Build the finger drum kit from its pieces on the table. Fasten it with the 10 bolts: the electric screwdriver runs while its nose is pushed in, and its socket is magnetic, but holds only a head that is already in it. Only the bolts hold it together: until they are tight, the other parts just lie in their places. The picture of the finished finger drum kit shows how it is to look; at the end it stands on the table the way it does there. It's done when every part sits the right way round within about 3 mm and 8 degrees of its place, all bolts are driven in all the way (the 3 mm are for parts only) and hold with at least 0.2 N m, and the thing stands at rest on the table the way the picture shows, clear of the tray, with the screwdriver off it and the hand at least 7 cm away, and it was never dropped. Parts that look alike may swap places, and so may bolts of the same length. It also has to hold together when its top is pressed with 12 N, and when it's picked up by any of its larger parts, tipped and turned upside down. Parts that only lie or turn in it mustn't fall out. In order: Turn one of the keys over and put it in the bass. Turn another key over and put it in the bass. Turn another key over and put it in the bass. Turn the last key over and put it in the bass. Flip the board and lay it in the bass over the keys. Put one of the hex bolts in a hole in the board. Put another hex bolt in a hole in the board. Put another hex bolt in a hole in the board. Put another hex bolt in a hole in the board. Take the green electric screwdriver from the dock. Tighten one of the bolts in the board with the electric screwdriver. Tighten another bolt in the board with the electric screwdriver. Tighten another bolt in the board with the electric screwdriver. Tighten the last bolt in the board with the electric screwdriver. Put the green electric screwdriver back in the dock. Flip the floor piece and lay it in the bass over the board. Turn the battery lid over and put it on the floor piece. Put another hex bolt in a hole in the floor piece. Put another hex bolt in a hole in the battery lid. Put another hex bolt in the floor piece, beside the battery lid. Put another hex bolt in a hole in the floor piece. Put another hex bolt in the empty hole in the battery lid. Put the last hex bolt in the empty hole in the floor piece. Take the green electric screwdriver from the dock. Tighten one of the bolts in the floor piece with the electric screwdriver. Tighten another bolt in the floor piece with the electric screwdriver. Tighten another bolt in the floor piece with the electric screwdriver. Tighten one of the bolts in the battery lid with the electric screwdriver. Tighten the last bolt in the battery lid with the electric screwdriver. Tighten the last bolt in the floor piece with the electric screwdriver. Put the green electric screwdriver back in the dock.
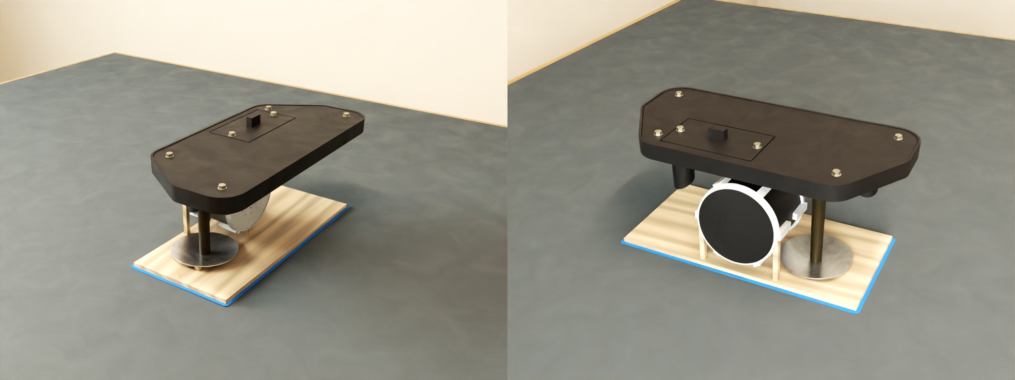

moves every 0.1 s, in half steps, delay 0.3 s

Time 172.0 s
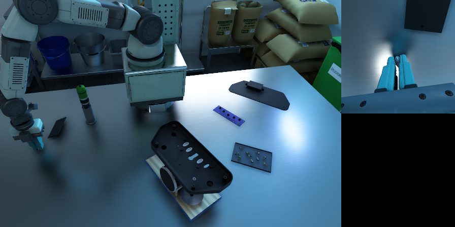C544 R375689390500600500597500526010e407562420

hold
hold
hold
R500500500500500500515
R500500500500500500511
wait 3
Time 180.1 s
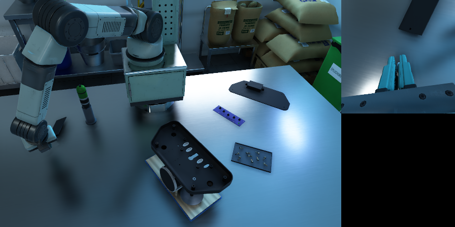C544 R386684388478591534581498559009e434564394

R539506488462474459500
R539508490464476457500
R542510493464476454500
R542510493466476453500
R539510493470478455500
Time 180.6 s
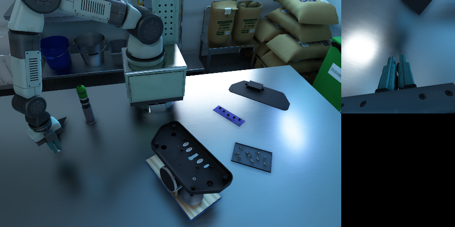C544 R395685384505600499565497576009e411555419

R530512495476480463500
R519520497483488477500
R508522501491496489500
R503514500
R500504500
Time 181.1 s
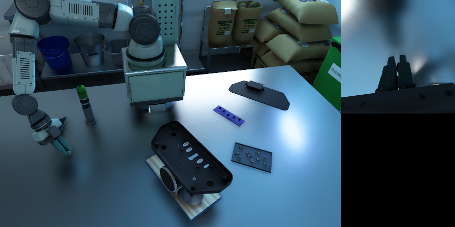C544 R406687382546586477545500589009e391574448

hold
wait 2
R500500500502500499514
R500500500502500499513
hold
hold
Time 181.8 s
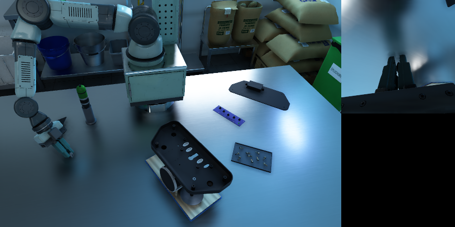C544 R407690382549584475545500589009e389579450

hold
hold
hold
hold
hold
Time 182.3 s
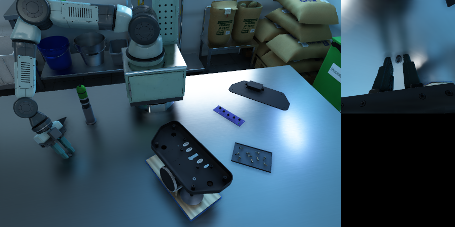C544 R407690382549584476545500589022e389580450

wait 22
R500492500
R500484500500500500504
R502480499504510507500
R507482496510520515500
R510486494513526518500
R509490495513526518500
R506492498510522515500
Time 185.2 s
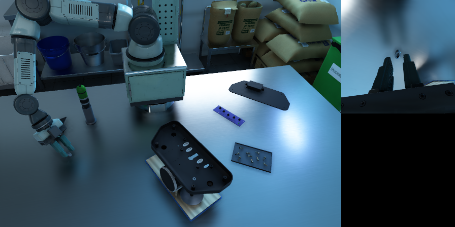C544 R407687382546585475548500588022e390576450

R504494499508516512500
R502496499
R500498500501502502503
hold
R500500500
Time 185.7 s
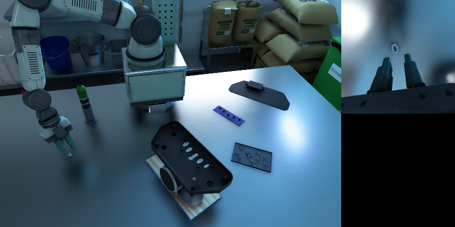C544 R409684381527593476565500576026e398561439

R500500500500500500496
hold
hold
hold
hold
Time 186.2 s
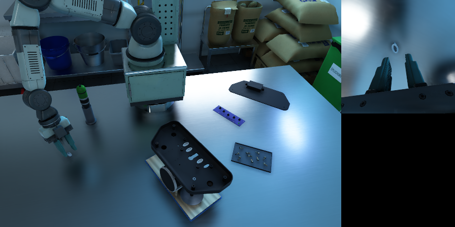C544 R409684381527593476566500575026e398560438

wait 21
R499506498
R497518497
R497526500
R498526501
R499518498
hold
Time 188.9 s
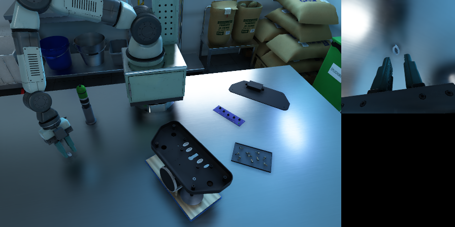C544 R409686381527593476566500575025e398562438

R500502500
R500500500500500500483
hold
R500500500
hold
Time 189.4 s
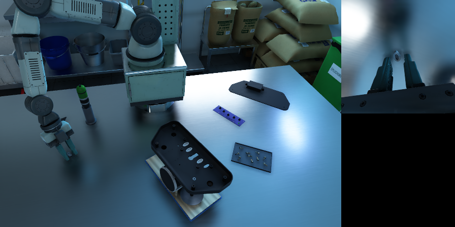C544 R409690381527593476566500575025e397565437

hold
R500500500500500500496
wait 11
R500496500
R500478500
R506458498500504500500
R527442488500512500500
R547434475500520500500
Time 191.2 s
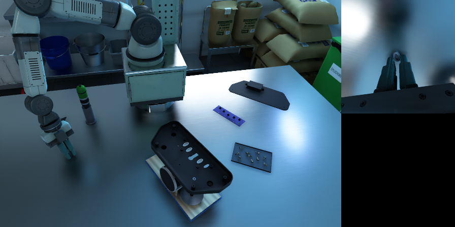C544 R409689381527593476566500575012e397565437

R559430468500526500500
R564428467500528500500
R564430467500530500500
R567434464500530500500
R571438466500532500500
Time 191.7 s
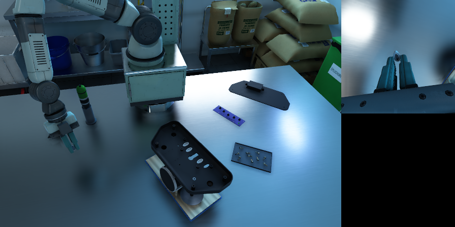C544 R419672375523593472577500563011e406549434

R575444471500532500500
R578452471499534498500
R580460471499534498500
R586468474500534500500
R590474476500536500500
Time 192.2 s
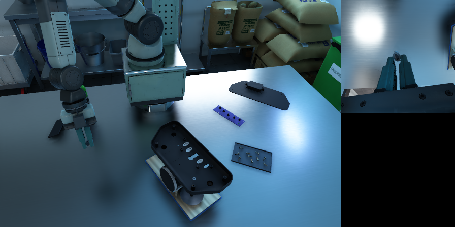C544 R438655367513593467593500537011e428531427

R587484479500534500500
R583490480500532500500
R579496488500530500500
R576500493500530500500
R576502496501530502500
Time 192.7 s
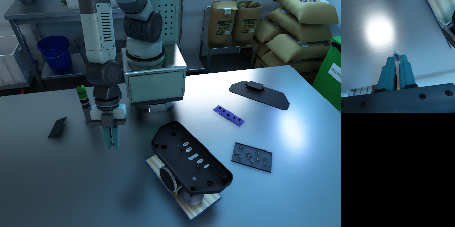C544 R462648360502593464600500505012e457521419

R575502499501528502500
R572502502500526500500
R572502502500528500500
R578504499500532500500e635530529
R584506497500532500500
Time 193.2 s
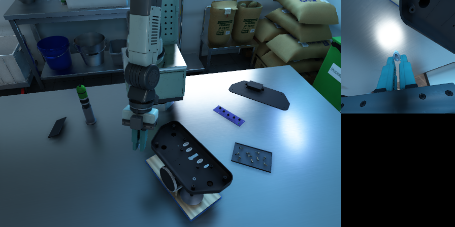C544 R480648359492593465598501479012e490521417

R587508494498536501500e636556542
R594512491498538501500
R599514484500540500500
R602514481500540500500
R592512482500538500500
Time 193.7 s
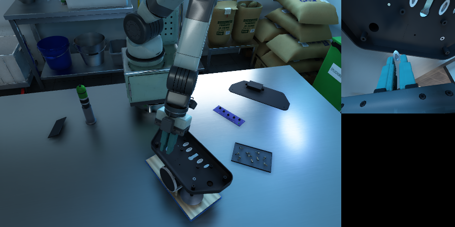C544 R503650358481593470585501448012e525531425

R585512486499534498500
R561516488499524498500
R535518491500514500500
R515514496500506500500
hold
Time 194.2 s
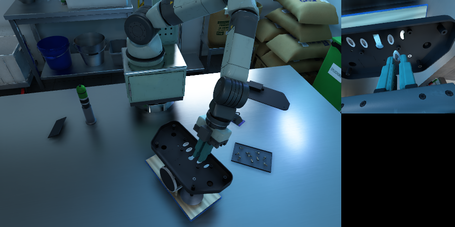C544 R528653354471593478562501422012e552553435

hold
hold
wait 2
R500500500500502500500
hold
hold
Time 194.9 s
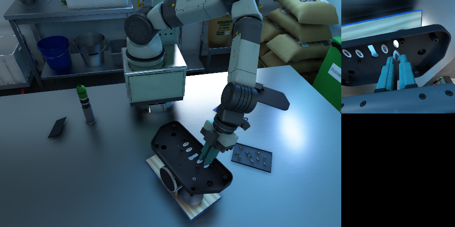C544 R531655353470593479559501419012e554559435

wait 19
R500502500
R500514500499498498500
R500524500497498497500
R500526500
R500524500499500498500
R500516500
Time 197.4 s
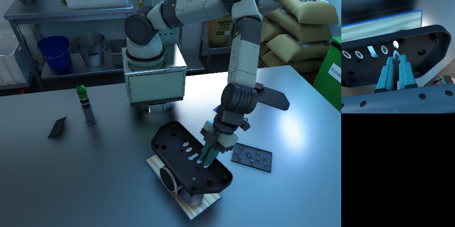C544 R531657353471593479559500419012e554559435

R500508500
R501506502
hold
R500504500
R500504500
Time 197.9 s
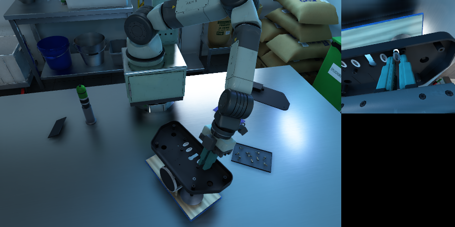C544 R531662353472593478559498419012e555561433

R502504499
R502504499
R503504500499500498500
hold
R503502500
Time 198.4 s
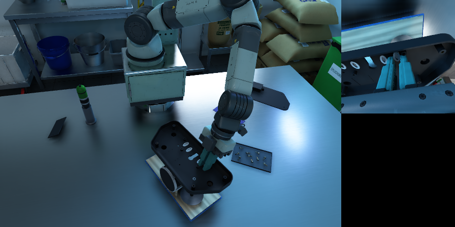C544 R531663353472593478559498419012e555562433

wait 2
R503502500500500500514
R503502500500500500504
hold
R501498502500500497500
R500492500502500496500
